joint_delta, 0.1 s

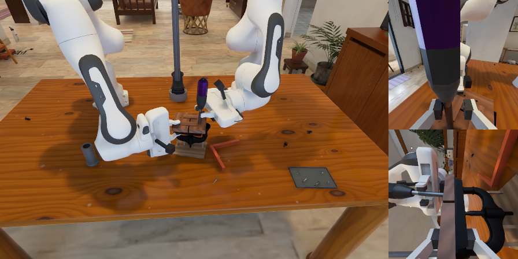R joints 1 37 18 124 80 82 -68, 446 -8 133, -39 92 0, 0 0 -100, 34. L joints 3 7 14 157 125 79 15, 436 81 202, 33 -94 -1, -94 -33 4, 28. Camera 1118 3 669, -78 6 -63, 7 100 1

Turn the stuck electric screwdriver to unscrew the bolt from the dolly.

R499499499500498501500466 L488527483460384520522500
